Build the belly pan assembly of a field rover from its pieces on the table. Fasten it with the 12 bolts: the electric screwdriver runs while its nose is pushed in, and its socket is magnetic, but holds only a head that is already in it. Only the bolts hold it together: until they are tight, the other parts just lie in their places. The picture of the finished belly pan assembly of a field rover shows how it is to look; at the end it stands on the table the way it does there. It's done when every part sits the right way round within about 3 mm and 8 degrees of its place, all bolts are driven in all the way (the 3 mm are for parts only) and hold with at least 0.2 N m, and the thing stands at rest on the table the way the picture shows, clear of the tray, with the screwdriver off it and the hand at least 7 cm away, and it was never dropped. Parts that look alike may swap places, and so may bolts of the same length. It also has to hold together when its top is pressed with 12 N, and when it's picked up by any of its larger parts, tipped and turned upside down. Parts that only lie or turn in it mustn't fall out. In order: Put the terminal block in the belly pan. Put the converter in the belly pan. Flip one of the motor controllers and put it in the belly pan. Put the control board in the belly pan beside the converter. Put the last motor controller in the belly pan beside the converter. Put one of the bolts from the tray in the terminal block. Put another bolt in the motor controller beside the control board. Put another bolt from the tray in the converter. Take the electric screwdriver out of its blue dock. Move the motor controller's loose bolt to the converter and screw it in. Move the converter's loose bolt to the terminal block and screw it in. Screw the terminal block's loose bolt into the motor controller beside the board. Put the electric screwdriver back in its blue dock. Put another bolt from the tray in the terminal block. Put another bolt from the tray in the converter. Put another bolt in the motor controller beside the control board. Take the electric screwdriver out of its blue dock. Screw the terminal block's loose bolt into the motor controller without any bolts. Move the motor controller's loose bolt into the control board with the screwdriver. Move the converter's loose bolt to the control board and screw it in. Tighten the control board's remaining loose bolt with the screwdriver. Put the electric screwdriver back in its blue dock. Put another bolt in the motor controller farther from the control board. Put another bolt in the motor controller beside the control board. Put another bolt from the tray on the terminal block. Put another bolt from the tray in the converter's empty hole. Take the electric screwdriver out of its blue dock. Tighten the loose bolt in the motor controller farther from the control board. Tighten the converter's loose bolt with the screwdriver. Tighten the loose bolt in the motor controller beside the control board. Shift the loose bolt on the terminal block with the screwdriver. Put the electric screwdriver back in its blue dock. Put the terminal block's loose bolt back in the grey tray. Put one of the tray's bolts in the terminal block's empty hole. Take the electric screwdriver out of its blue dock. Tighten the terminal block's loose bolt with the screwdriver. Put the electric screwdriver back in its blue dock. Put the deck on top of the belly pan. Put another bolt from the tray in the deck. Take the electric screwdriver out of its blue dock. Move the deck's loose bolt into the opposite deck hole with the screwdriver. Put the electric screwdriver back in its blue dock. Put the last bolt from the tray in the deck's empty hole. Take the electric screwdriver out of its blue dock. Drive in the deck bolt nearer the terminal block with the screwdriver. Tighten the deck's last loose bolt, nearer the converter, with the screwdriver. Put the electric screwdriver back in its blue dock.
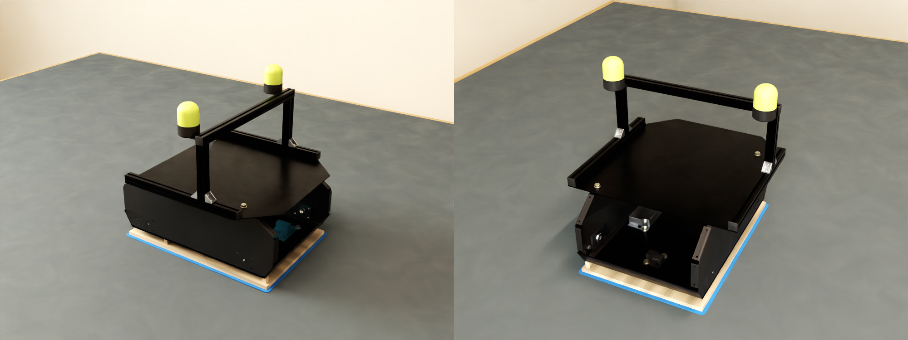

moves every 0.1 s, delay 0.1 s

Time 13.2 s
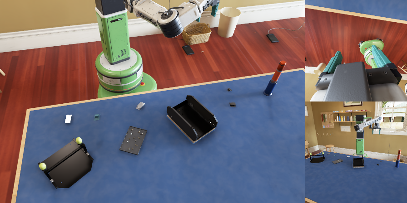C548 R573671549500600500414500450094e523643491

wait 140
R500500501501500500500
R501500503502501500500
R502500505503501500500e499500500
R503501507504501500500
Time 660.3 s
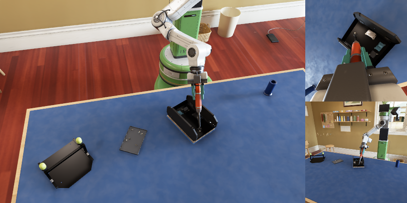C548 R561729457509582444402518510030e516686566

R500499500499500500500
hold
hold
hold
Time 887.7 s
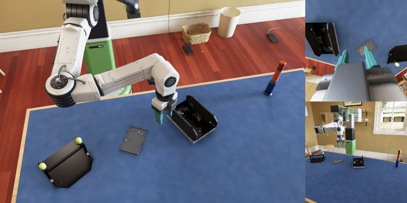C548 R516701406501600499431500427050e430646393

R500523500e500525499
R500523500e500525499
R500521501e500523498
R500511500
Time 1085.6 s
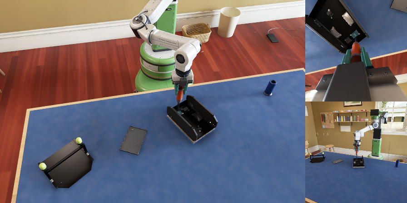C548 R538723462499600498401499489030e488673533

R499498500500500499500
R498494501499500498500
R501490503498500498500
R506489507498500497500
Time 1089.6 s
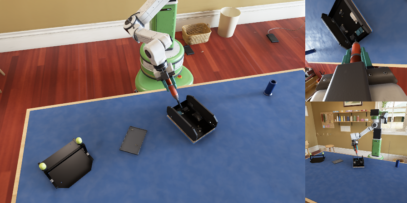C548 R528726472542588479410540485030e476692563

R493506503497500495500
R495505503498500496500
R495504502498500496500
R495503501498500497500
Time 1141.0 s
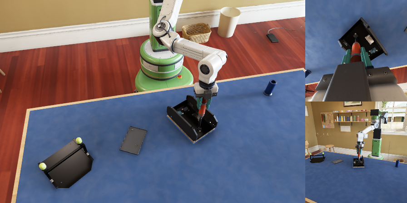C548 R563721438502599490401501490030e517673517

hold
hold
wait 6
R500499501
R500498500
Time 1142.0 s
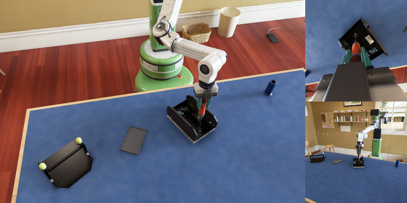C548 R563721438502599490401501490030e517673517

hold
hold
hold
R501499500
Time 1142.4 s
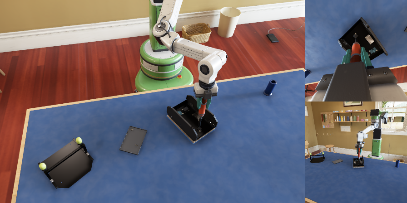C548 R563721438502600490401501490030e517673517

hold
R500500500
R499500500
R499500500
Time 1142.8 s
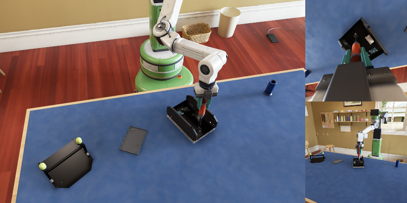C548 R563721438502599490401501490030e518673517

R500501500
hold
hold
R500501501
hold
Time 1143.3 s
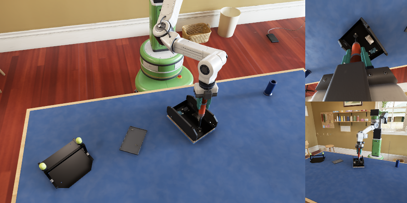C548 R563721438502600490401501490030e518673517

hold
hold
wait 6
R500499500
R500498500
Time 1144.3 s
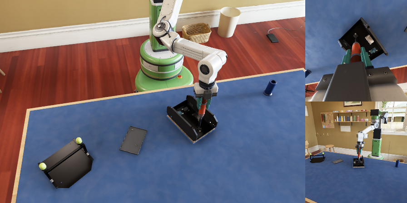C548 R563721438502599490401501490030e517673517

R500497500
hold
R500498500
R500500500
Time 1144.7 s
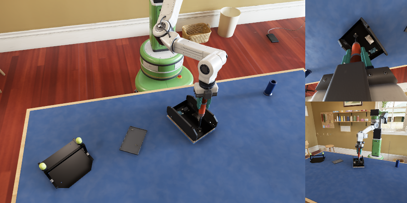C548 R563721438502599490401501490030e517673517

R501501500
hold
R500499500
R499499500
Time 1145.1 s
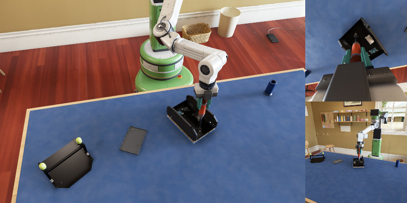C548 R563722438502600490401501490030e518673517

R499500501
hold
hold
hold
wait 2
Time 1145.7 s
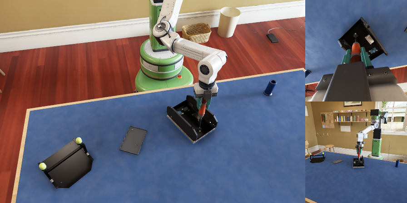C548 R563722438502600490401501490030e517673517

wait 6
R499500501
R498501505496500499500
R496501510491500497500
R495501512490500496500
R496501511490500497500
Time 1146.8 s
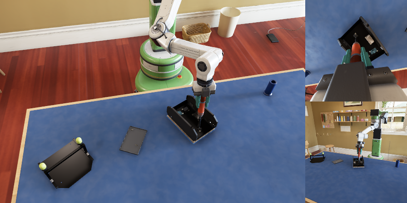C548 R562722441505598482401503489030e513677521

R497502511490500497500e480518520
R496503511490500496500
R496504511490500496500
R497505512490500496500
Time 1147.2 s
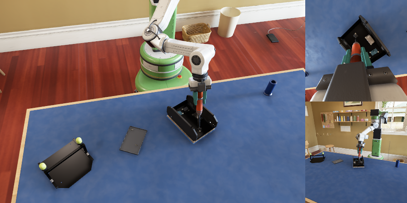C548 R560723446510595469401506489030e504685529

R496506512489500496500
R496507511490500496500
R496506510490500497500
R497506509491500497500
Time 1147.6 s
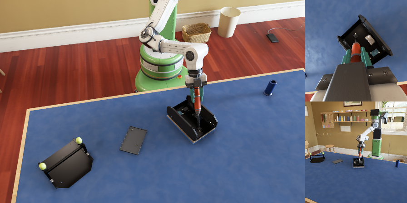C548 R558726452515587454401510488030e498698544

R498505507492500497500e495515522
R499505505493500497500
R499504504494499498500
R499504503495499498500
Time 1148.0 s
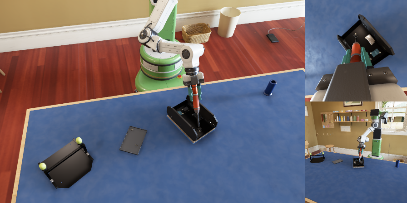C548 R557728455517583446402512487030e497702550

R499503501496500498500
R500502499498500499500
hold
hold
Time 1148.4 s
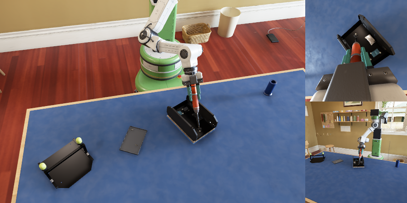C548 R557728456519581444402513486030e497705554

hold
hold
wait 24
R500501498499500498500
R497501498500499496500
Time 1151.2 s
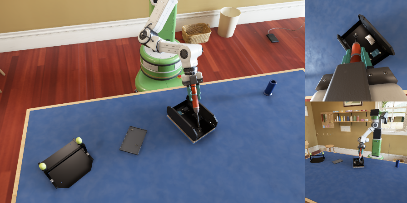C548 R556728456519581444402513486030e497705554

R494500496500496495500
R492500495500492495500
R491501495501490497500
R492500496501488500500
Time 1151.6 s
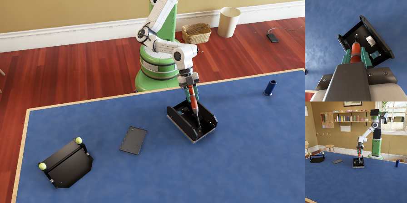C548 R553728454530579447405520476030e493703556

R495500497499487503500
R498500499497488506500
R499500500497490507500e491489495
R499499499498491506500
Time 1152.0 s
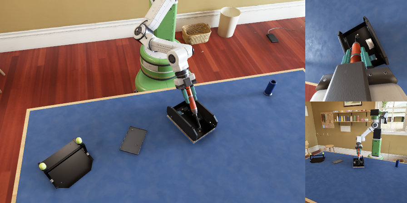C548 R552728453534579449409514461030e490700555

R499499499499494504500
R500500500500497503500
hold
R500500500
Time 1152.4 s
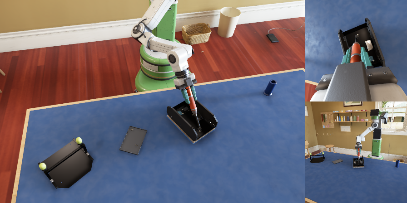C548 R552728453534580450412509454030e487697554

hold
hold
hold
R500499500501501500500
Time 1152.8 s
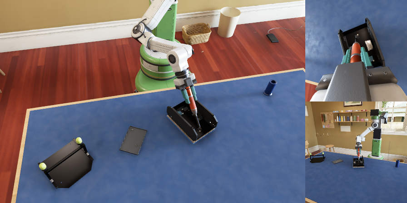C548 R552728453534580450412509454030e487697553

R502497497505504500500
R504494494510508501500
R506492491512510502500
R507493489513510502500
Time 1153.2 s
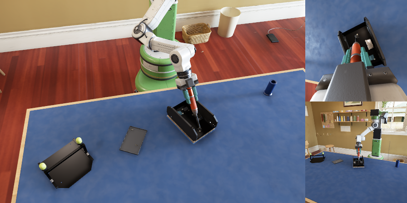C548 R553727451530584456408512462030e489695549

R507493488513511503500
R508493487513511504500
R508494487513511504500
R508496488512511504500
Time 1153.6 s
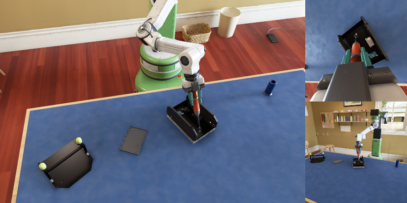C548 R556724446520593470403514479030e496686535

R508496489509507505500
R508497489508502506500
R508498488508500506500
R508499488507500506500e525478479
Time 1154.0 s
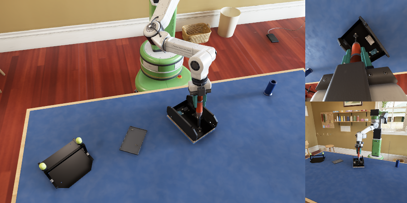C548 R560722441510598483401508489030e506677524

R508499489506500506500
R507499490505500505500
R506500491504500504500
R506499492503500503500
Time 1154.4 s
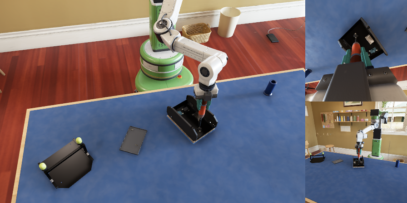C548 R563722436501600496401501490030e521667514

R504500495501500501500
hold
hold
hold
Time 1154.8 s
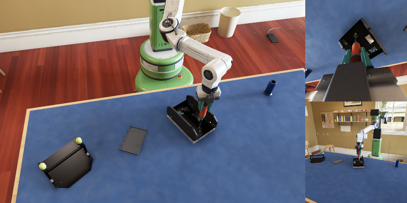C548 R564722435499600498401499490030e524665513

hold
hold
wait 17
R500499500497500498500
R498498502495500497500
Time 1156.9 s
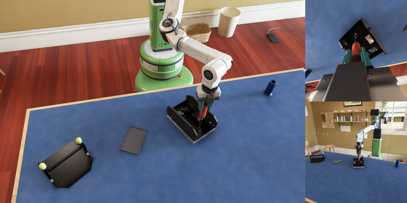C548 R564722435499600498401499490030e524665513

R498497502
R499496499
R500495498
R500495499499500500500
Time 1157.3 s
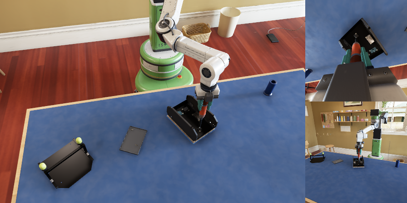C548 R564721436502600495401501490030e521667514

R500494499
R501493499501500501500
R501492498
R502490497501500501500
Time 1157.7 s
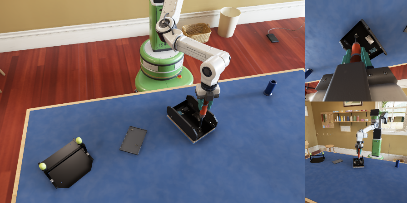C548 R564719435501600495401501490030e521666513

R501491496
R501494496
R500496498501500500500
R500497499
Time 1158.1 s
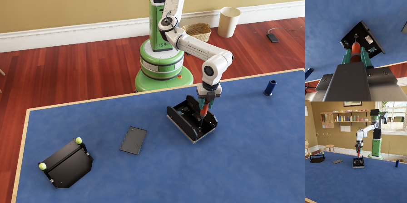C548 R564716434500600496401500490030e524663512

hold
hold
hold
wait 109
R500501502
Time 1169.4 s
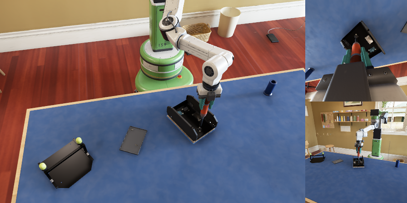C548 R564716434500600497401500490030e525662512

R499504505499500500500
R499506505
R499506502
R499506500
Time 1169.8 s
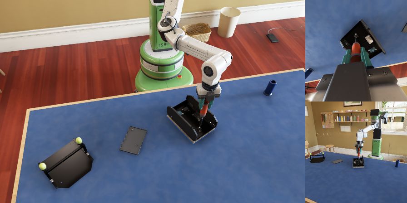C548 R564718435500600496401500490030e523664513

R499504500
R500502501
R500501501
R500501500
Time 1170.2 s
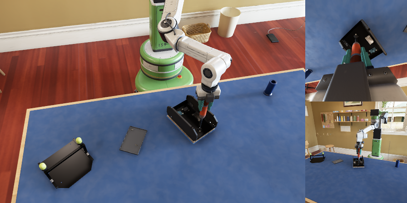C548 R564720435500600496401500490030e523666513

R500501500
R500502500
hold
hold
R500502500
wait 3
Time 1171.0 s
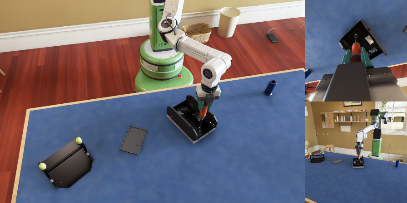C548 R564721435500600496401500490030e523666513

hold
hold
hold
hold
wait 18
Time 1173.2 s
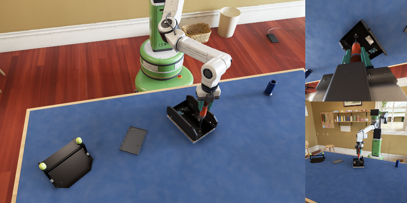C548 R564721435500600496401500490030e523666513

hold
hold
hold
hold
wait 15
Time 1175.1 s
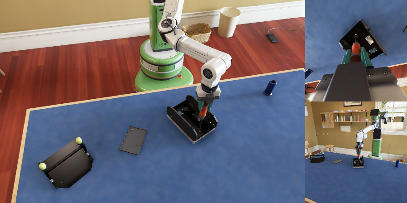C548 R564721435500600496401500490030e523666513

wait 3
R500501501
R500499501
R500497500
R500496500
R500493499
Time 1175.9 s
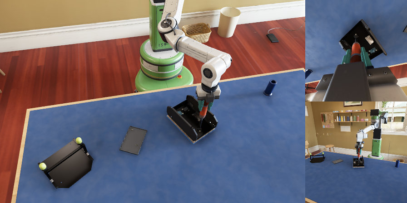C548 R564720435500600496401500490030e523666513

R500492498
R500491496e501491497
R501492494
R501493494
